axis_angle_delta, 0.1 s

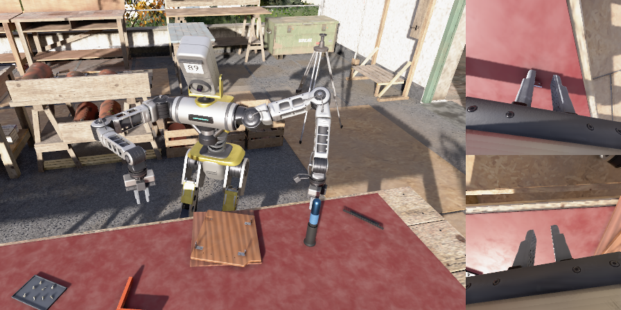R 459 -120 142, 0 -1 -100, -63 77 -1, 25. L 167 535 48, -1 -1 -100, -100 8 1, 26. Base. Camera 1331 532 1005, -81 -25 -53, -30 95 0

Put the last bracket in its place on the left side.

right position: 0.0 0.0 0.0
left position: 0.0 0.1 -0.5; rotation: 0.91 0.19 -0.38 0.5
base: 0.0 0.0 0.0
